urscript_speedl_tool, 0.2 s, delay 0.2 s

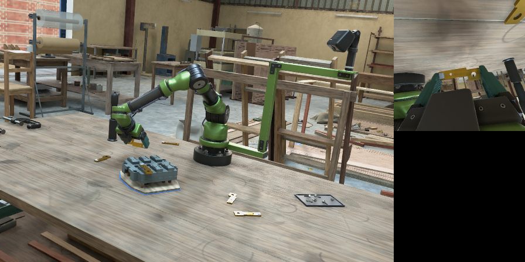R -206 458 1600, 22 69 69, -95 0 31, 85. Camera 532, 2 23 97, 99 -10 0

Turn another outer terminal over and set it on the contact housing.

speedl(in_tool([0.017, -0.068, -0.077, 0.18, 0.62, 0.29]), a=5)
rq_move(52)
